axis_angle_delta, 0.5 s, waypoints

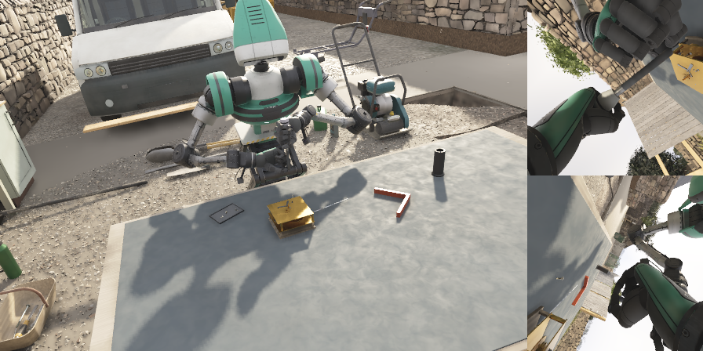R 455 -35 887, 74 62 -26, -65 76 0, 0, tips 18 40 105, 19 53 107, 7 43 71, -10 40 63, -21 39 57. L 515 -46 1026, 99 -16 -1, 16 99 4, 0, tips 35 -65 103, 19 -38 68, 6 -37 68, -9 -32 64, -21 -31 62. Base. Camera 1678 -369 1563, -87 16 -47, 26 96 -14

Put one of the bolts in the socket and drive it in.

right position: 0.0 0.0 0.0; rotation: -0.98 0.15 0.14 0.1; thumb: 0.0 0.1 0.0; index: 0.0 -0.1 0.0; middle: 0.0 0.0 -0.1; ring: 0.0 0.0 0.0; little: 0.0 0.0 0.0
left position: -0.1 -0.1 1.0; rotation: -0.69 0.68 0.24 0.5; thumb: -0.2 -0.8 -0.5; index: 0.1 -0.7 -1.1; middle: 0.0 -0.6 -1.2; ring: -0.1 -0.9 -1.1; little: -0.1 -1.0 -1.4
